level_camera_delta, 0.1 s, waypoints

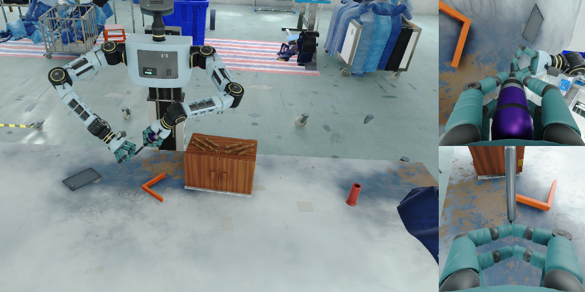R -362 999 1349, 74 64 -21, -27 0 -96, 0, tips 19 -4 108, 19 4 108, -19 5 109, -19 -5 107. L -277 879 1329, -61 77 18, -75 -63 17, 8, tips 19 12 130, 19 -12 130, -19 -5 128, -19 5 128. Base. Camera 1832, 3 56 83, 100 -5 0

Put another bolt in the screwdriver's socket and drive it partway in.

R500498499500500501500t500506495i500490492m500490491r500510493 L501499500500501500492t497475485i512539468m500529478r502471479 B500499500
